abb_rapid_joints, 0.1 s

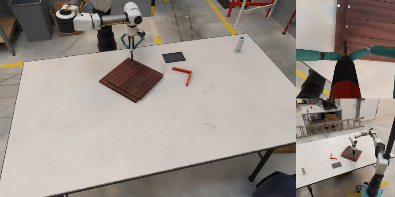R joints 101 77 -101 121 -90 87 -8, 381 -310 866, -5 -1 -100, -62 -78 4, 18, tips 0 -15 167, 13 7 166, -14 7 167. Torso joints 296. Base. Camera 903 -1390 1783, -23 61 -76, 93 36 1
MoveAbsJ [100.5,77.3,-100.9,120.9,-90.4,87.4,-8.2], vmax, fine, tool0;
g_MoveTo 17.6;
Set_thumb [0.0,-15.5,166.6];
Set_index [12.7,6.6,166.4];
Set_middle [-14.2,7.0,166.5];
Set_torso [295.9];
Set_base [0.0,0.0,0.0];

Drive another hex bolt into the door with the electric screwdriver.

MoveAbsJ [100.4,77.4,-101.0,121.0,-90.4,87.4,-8.2], vmax, fine, tool0;
g_MoveTo 2.5;
Set_thumb [0.0,-3.3,160.3];
Set_index [-0.1,-0.8,158.3];
Set_middle [0.8,-2.8,155.6];
Set_base [0.0,-0.2,0.0];
